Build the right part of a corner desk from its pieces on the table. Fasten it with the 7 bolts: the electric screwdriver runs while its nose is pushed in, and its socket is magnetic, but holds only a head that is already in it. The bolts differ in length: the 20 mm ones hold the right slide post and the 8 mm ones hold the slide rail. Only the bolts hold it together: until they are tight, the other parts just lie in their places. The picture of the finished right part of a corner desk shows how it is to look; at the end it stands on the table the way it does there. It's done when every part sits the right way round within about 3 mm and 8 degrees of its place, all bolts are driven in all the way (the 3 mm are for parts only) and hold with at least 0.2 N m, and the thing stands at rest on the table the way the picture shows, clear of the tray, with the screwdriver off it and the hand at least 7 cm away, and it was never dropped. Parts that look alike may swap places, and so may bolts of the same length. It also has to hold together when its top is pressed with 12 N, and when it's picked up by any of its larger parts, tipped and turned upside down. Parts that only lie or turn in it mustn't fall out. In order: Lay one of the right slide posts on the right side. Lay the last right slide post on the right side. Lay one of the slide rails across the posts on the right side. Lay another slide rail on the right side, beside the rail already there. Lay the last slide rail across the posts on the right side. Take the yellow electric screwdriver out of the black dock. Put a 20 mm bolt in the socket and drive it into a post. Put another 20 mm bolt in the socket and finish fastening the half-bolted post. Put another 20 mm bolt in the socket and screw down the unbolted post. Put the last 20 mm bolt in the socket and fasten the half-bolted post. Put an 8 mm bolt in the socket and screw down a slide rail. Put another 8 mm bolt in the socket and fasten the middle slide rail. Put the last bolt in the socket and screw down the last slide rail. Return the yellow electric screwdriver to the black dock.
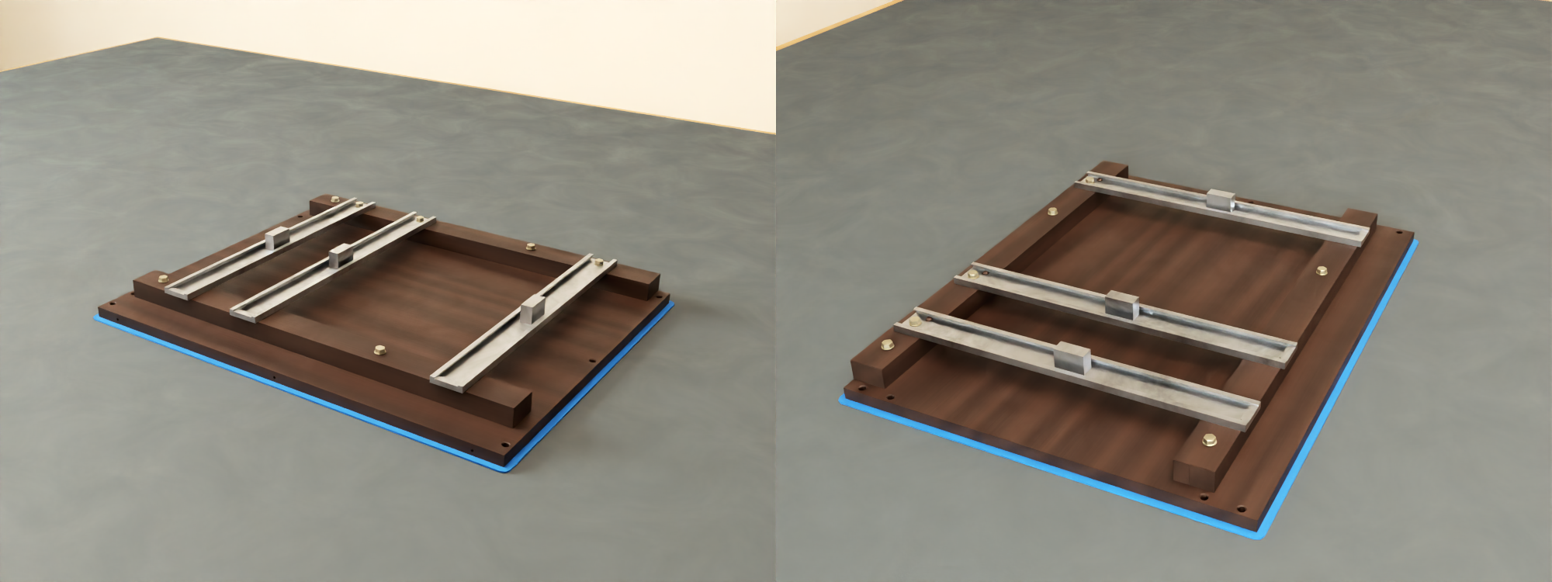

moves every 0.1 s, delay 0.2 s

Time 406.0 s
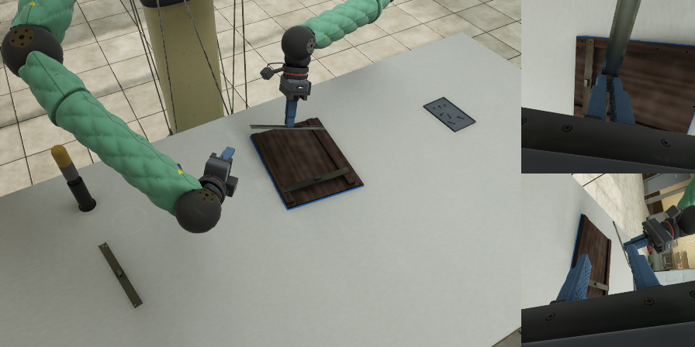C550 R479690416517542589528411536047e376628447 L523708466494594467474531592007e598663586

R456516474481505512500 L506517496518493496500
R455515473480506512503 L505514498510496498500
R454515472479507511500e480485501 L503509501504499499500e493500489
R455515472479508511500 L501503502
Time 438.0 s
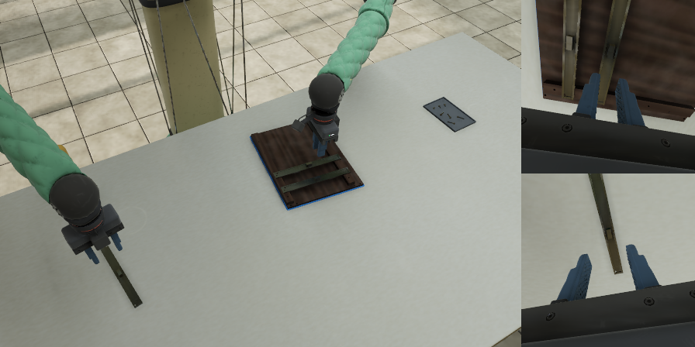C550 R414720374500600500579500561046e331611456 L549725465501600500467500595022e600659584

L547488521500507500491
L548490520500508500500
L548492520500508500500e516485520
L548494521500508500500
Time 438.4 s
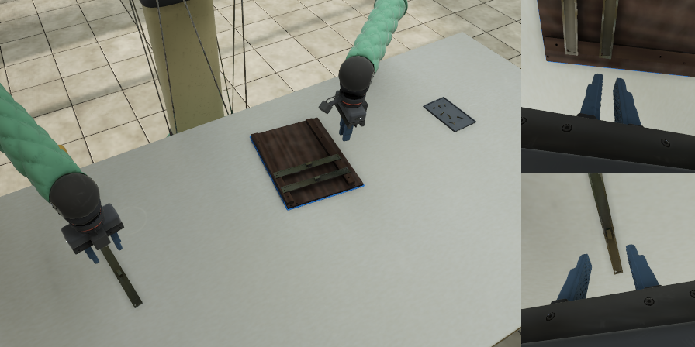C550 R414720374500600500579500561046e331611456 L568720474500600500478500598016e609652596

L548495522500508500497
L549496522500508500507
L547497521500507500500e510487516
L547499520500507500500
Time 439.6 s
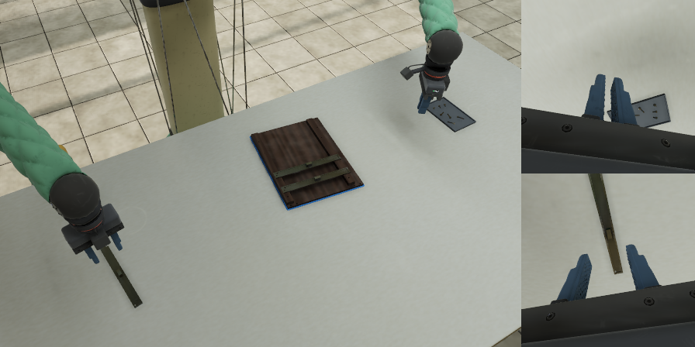C550 R414720374500600500579500561046e332611456 L629719500500600500514500599009e623636626

L547505521500508499500e502496501
L547506521500509500500
L546507520500509500500
L543509519500508500500
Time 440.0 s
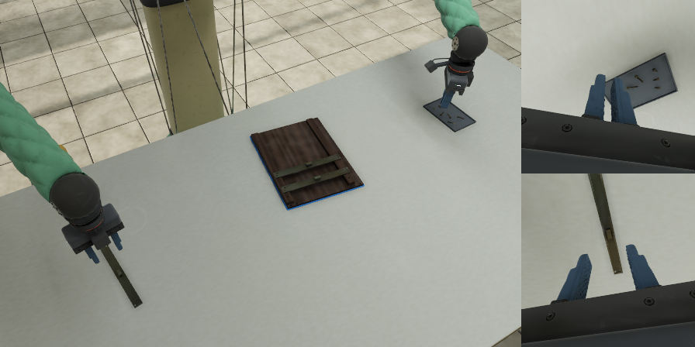C550 R415720374500600500579500561046e332611456 L647721508500600500524500597009e624633630

L537511517500507499500
L525511512500505499500
L513509507500503499500
L505504503
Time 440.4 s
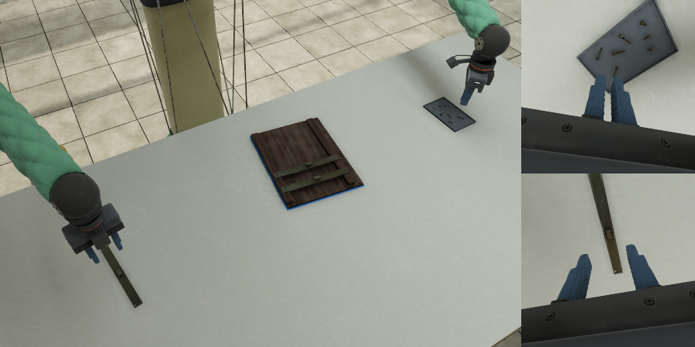C550 R415720374500600500579500561046e331611456 L666726516500600500536500593009e624633631

hold
hold
hold
hold
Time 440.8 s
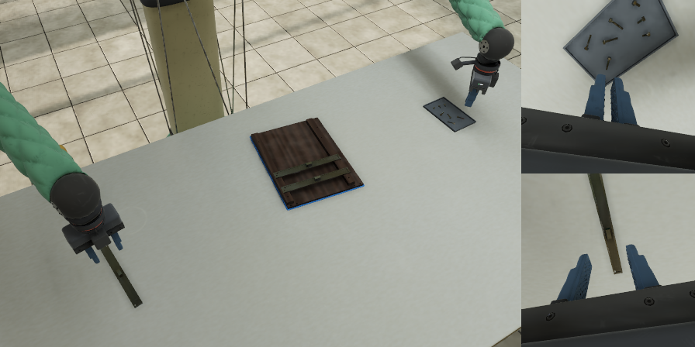C550 R415720374500600500579500561046e331611456 L670729518500600500538500592009e624634631

hold
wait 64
R500501501500500500491
R500509500
R500518500500500501477
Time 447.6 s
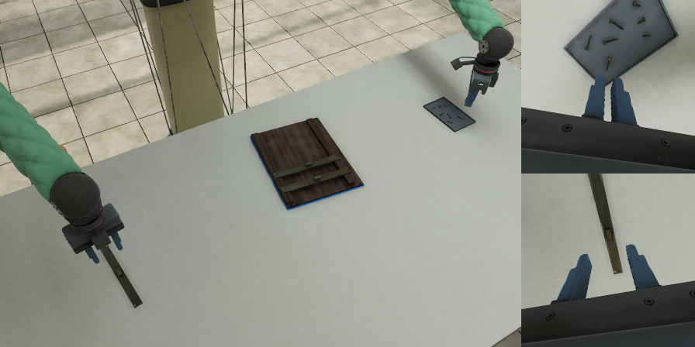C550 R415720374500600500579500561046e332612456 L670729518501600500538500592009e624634631

R500527500499500501500
R499531500499500500496
R499531500e522517495
R500526500
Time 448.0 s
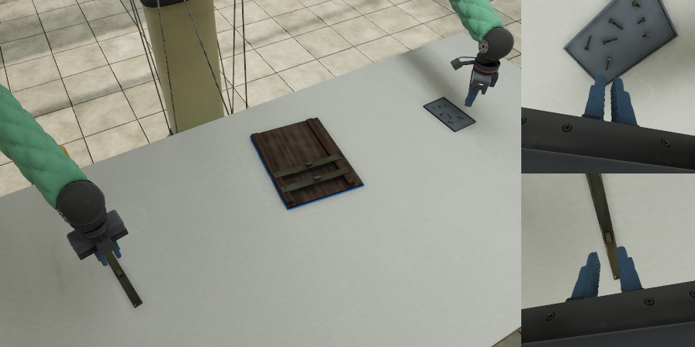C550 R415729374499600500579501561019e336617455 L670729518501600500538500592009e624634631

R499522501
R499517502
R499511501
R499507501
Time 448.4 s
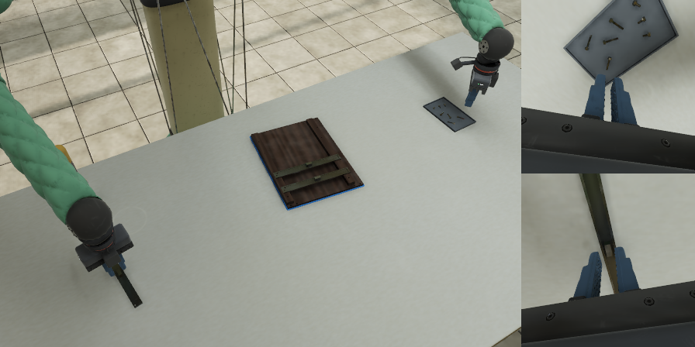C550 R415741374499600500579501561019e340621454 L670729518501600500538500592009e623634631

R499502500
hold
hold
R500499501500500500481
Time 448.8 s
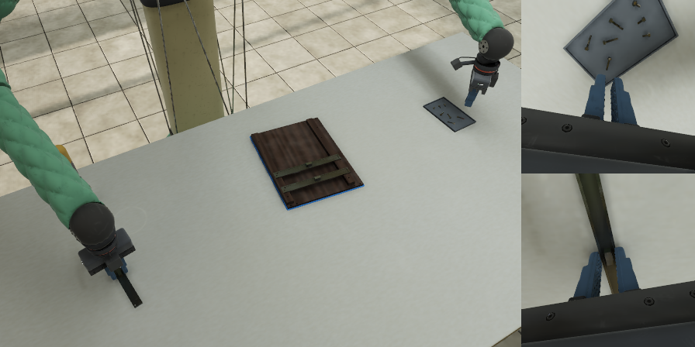C550 R415744374499600500579501561019e341622454 L670729518501600500538500592009e623634631

hold
hold
hold
hold
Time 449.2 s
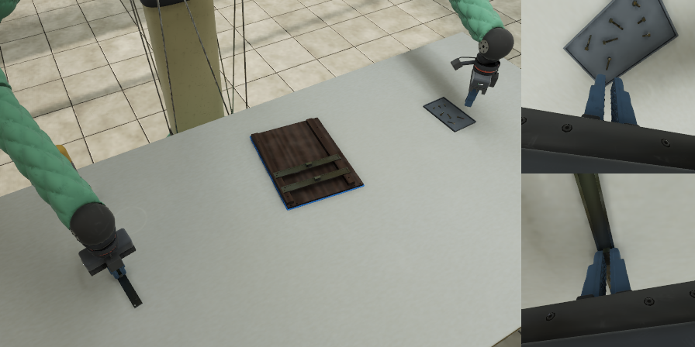C550 R415744374499600500579501561007e341622454 L670729518501600500538500592009e623634631

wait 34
R499498501
R499495501
R500490502
R504483506
R509476512500499500500
R517473522500496500500
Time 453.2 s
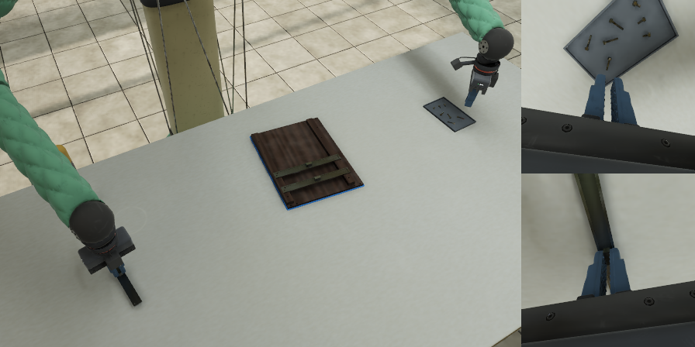C550 R416740375499600500579501561007e339621454 L670729518501600500538500592009e623634631

R525473530500493500500
R529477534500490500500
R530481537501489500500e508494495
R530485538501489500500
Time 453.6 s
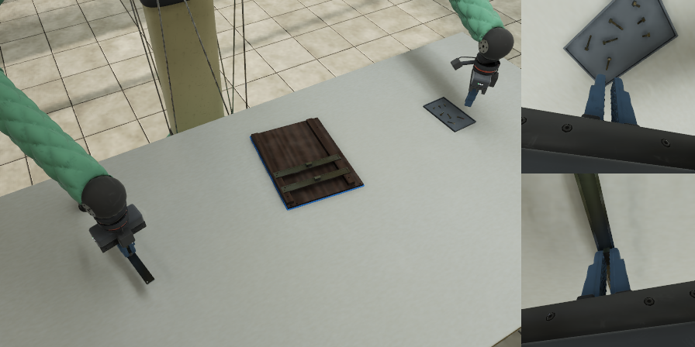C550 R426730386499600499573502569007e335615455 L670729518501600500538500592009e623634631

R530487537501489500500
R531490538501489500500
R533490538500488500500
R533490538500488500500e520501491
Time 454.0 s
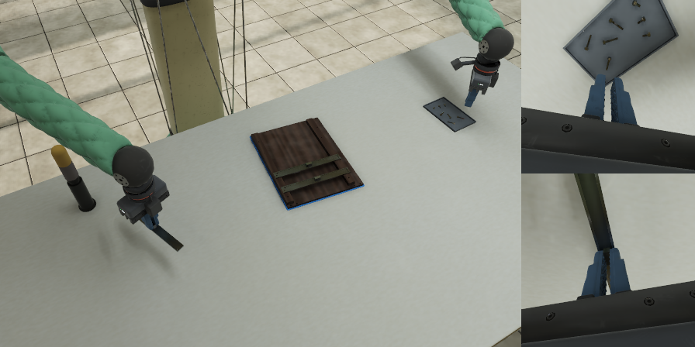C550 R437725400499600500562501578007e336613454 L670729518501600500538500592009e623634631

R531491537501489500500
R532491538501489500500
R531493537500488500500
R532494538500488500500
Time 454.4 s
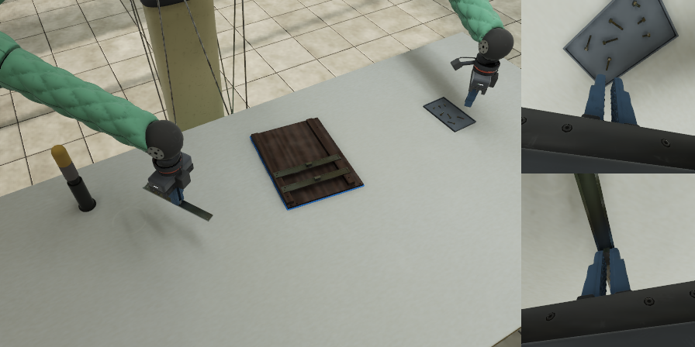C550 R453721418498600500546501589007e342613451 L670729518501600500538500592009e624634631

R532494539501488499500e528504491
R533494540501488499500
R533494538500488500500
R533495539500488500500
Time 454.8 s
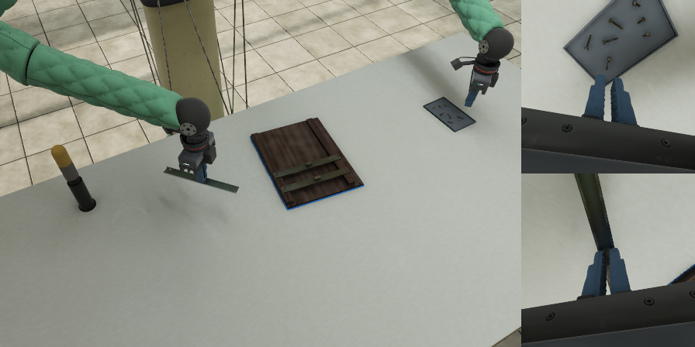C550 R467719435499600500529501596007e351614448 L670729518501600500538500592009e624634631

R533494538500489500500e536505492
R533494539500488500500
R531494539500488500500
R531496539501488499500
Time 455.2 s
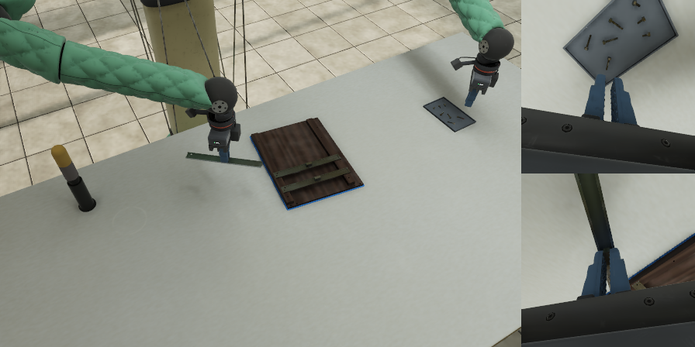C550 R482717451499600499512501599007e364615445 L670729518501600500538500592009e624634631

R532496538501487499500e541506495
R532498538500487500500
R532499539500488500500
R532500539500487500500
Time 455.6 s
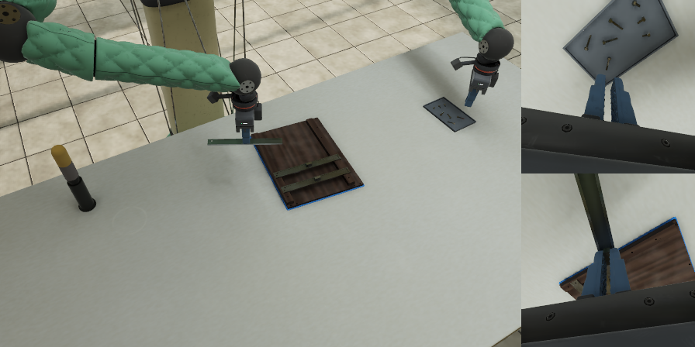C550 R496716468499600499493501600007e379618444 L670729518501600500538500592009e624634631

R531501539500487499500e546508502
R530502537500487499500
R528503533500487500500
R521505526500490500500
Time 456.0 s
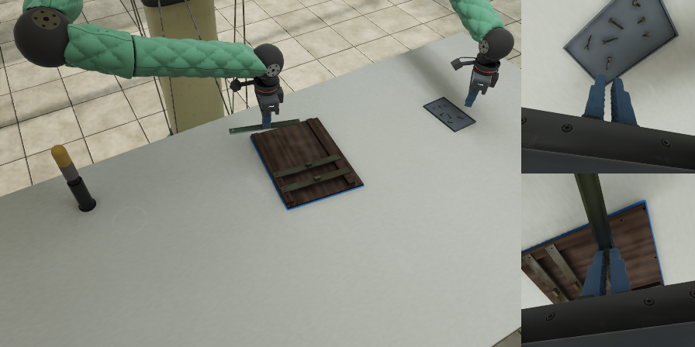C550 R508717482499600499477501597007e392620444 L670729518500600500538500592009e624634631

R513504517500494500500
R505503509
R501500504500499499500
hold
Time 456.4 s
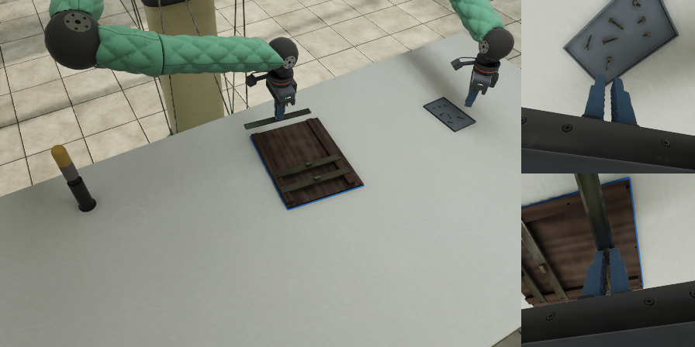C550 R516720492499600499464500593007e406623446 L670729518500600500538500592009e624634631

hold
hold
hold
hold
hold
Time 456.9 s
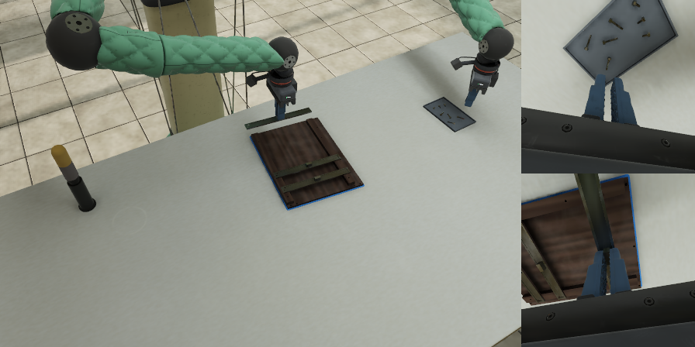C550 R516720493500600499464501593007e406623446 L670729518501600500538500592009e624634631

hold
hold
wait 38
R503503502
R509510505
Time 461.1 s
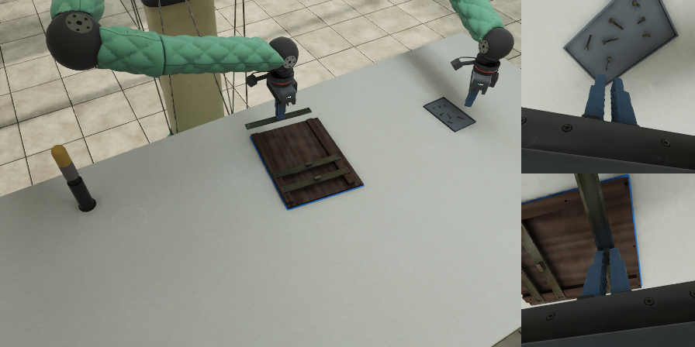C550 R516720492500600499464501593007e406623446 L670729518501600500538500592009e624634631

R515518507
R518524507500500500500
R514526506
R506524503e515515508
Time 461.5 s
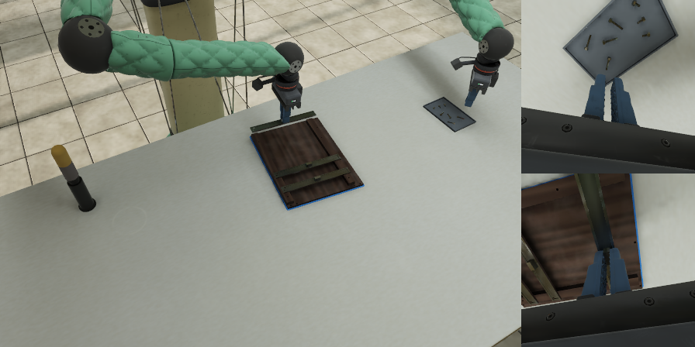C550 R522727495499600499464500593007e413629448 L670729518501600500538500592009e624634631

R500519500
R499513500
R498509500
R499505501
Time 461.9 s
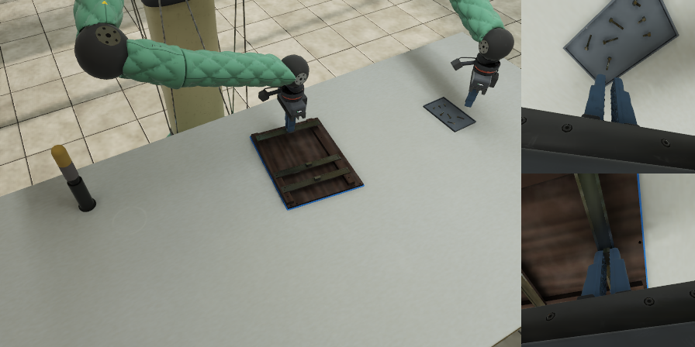C550 R524737495499600499464500593007e416633451 L670729518501600500538500592009e624634631

R500502501
R500500502
hold
R498500502
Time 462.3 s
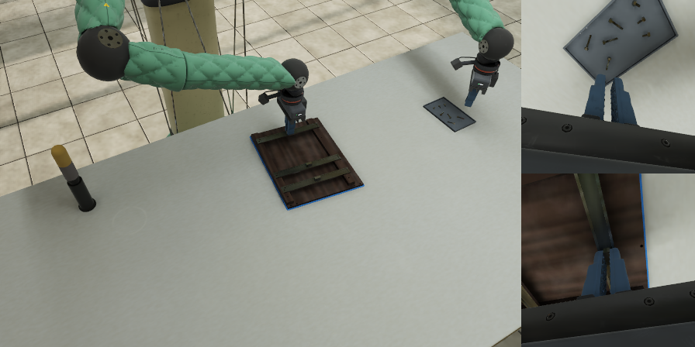C550 R525738495499600499464501593007e417634451 L670729518501600500538500592009e624634631

R498500501
R497500500
R498499499
R500499499
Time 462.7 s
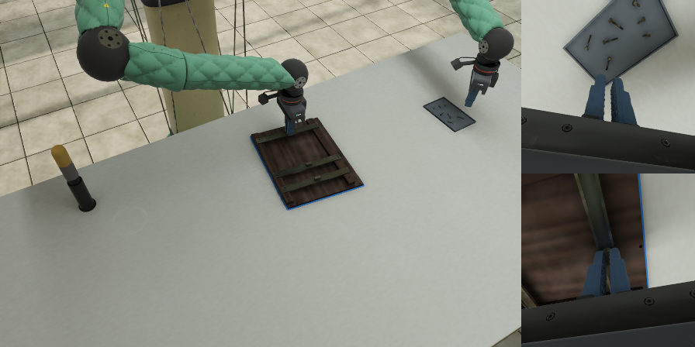C550 R524739496500600499464500593007e416635451 L670729518501600500538500592009e624634631

R500499500500500500500
R501499500
R500499501
hold
R499500501
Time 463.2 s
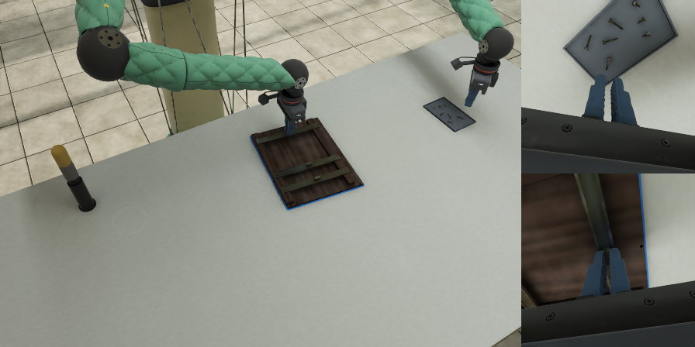C550 R524739496499600500464500593007e416635451 L670729518501600500538500592009e624634631

R499500500
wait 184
R499500500500500500515
hold
hold
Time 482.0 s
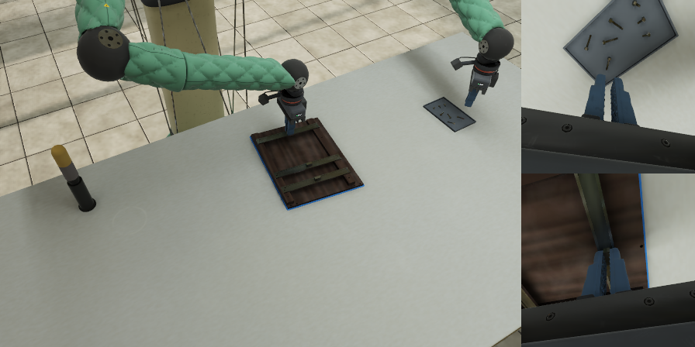C550 R524739496499600500464500593007e416635451 L670729518501600500538500592009e624634631

hold
hold
R498497501
R498494501
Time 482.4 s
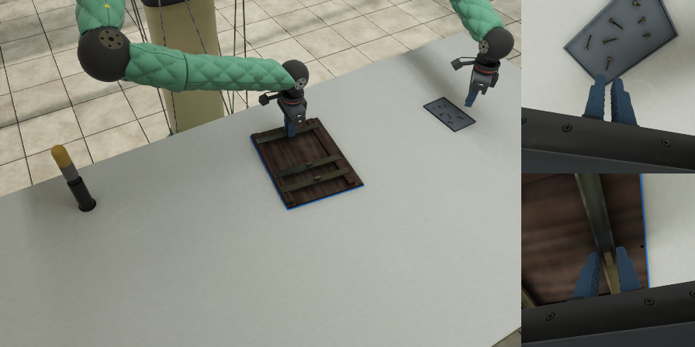C550 R525739495499600500464500593022e417635451 L670729518501600500538500592009e624634631

R499491501
R498487501
R495481500
R488474496500499500505
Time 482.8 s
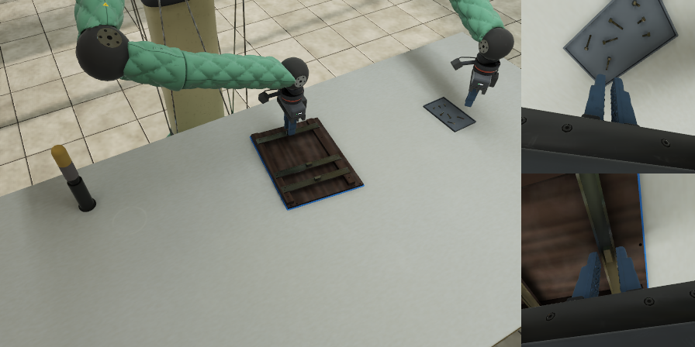C550 R524736496499600500464500593022e416633451 L670729518501600500538500592009e624634631

R478468490500497500500
R469466486500494500500e473474488
R463468484500491500500
R460470481500489500504
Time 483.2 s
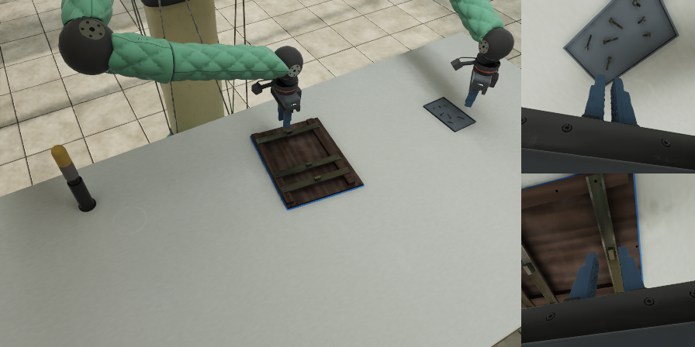C550 R518725493499600499461500592027e410628448 L670729518500600500538500592009e624634631

R457474480500488500500
R456476481501487501504
R455477481501487501500e459476496
R455478480500487500504 Le499503489
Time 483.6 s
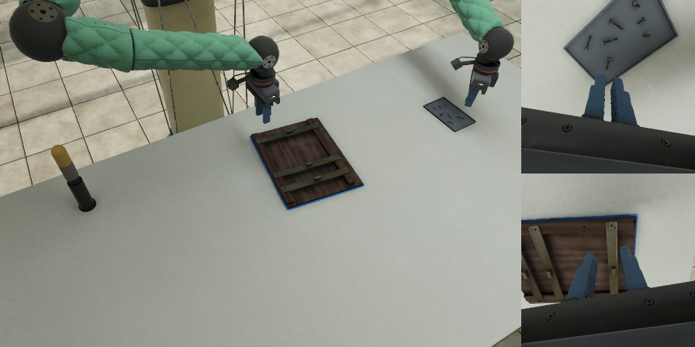C550 R499712483500600500444500583035e387614443 L670729518501600500538500592009e624634631

R456479481500487500500
R456480481500487501504 L499497500499500500500
R455482480500486501500
R455483480500486500504 L499498501
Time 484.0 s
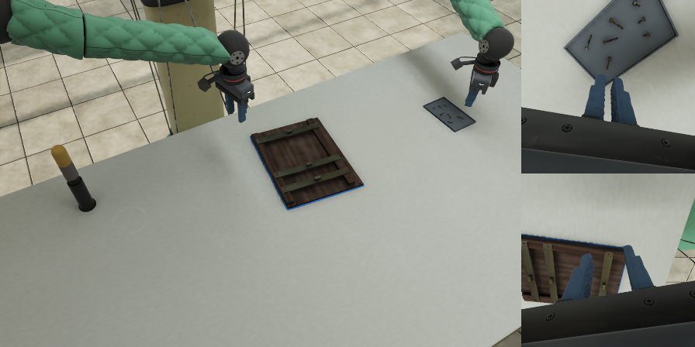C550 R480704475500600500429500570043e366603443 L670729518500600500538500592009e624633631

R454483480500486500500e456482511
R453483480500486500504
R452484480500486501500
R451486480500486501503
